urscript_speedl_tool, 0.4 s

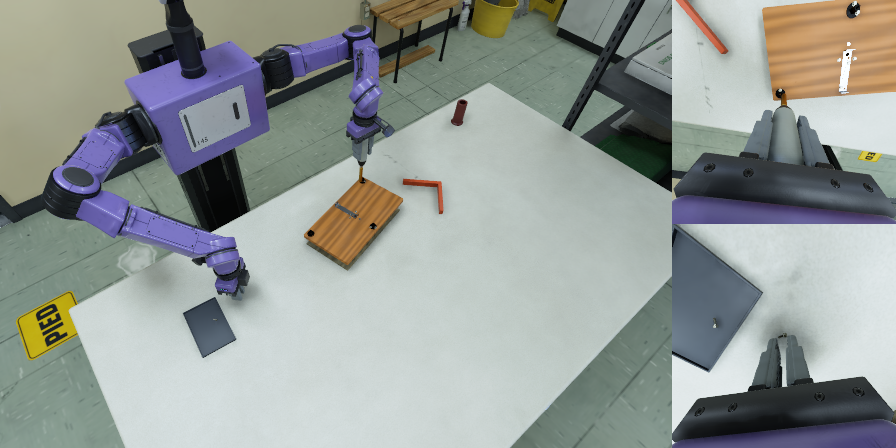R -272 1062 567, 1 100 0, 15 0 99, 12. L 86 903 972, 1 100 -1, -79 0 -61, 32. Base. Camera 1088, 0 79 61, 100 0 0

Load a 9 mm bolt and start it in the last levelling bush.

speedl(in_tool([0.004, -0.015, -0.008, 0.02, -0.01, 1.34]), a=5) # right
rq_move(222) # right
speedl(in_tool([0.000, 0.000, 0.000, 0.00, 0.00, 0.00]), a=5) # left
rq_move(255) # left
set_base([0.000, 0.000, 0.000])
